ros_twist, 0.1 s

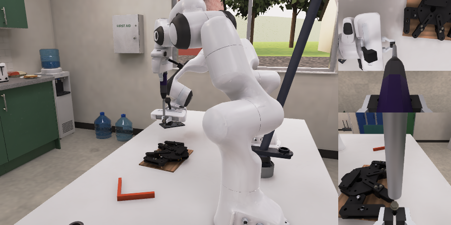R 503 -190 126, 0 99 -17, 100 0 0, 3. L 504 -179 358, 1 0 -100, 0 100 0, 34. Camera 18 1080 545, 33 -91 -26, -94 -34 -1

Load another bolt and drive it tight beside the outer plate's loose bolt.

right_twist: {linear: {x: 0.000, y: 0.000, z: 0.000}, angular: {x: 0.00, y: 0.00, z: 0.00}}
right_gripper: {position: 0.004}
left_twist: {linear: {x: -0.001, y: -0.005, z: -0.033}, angular: {x: 0.00, y: 0.00, z: 0.00}}
left_gripper: {position: 0.024}
